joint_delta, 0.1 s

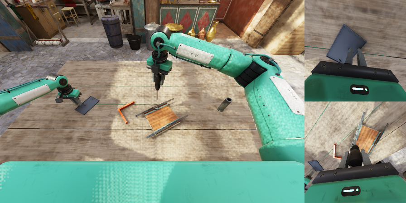R joints 86 22 -78 97 -91 101 106, 564 -29 266, -2 1 -100, -51 -86 0, 37. L joints 68 67 -85 85 83 -74 15, 579 523 46, 0 -1 -100, 5 100 -1, 14. Torso joints 623. Base. Head 0 52. Camera 131 3 647, 61 0 -79, 0 -100 0

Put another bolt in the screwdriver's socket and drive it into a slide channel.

R500500501501501501501491 L493497498495494509505500 B500500500 E500500
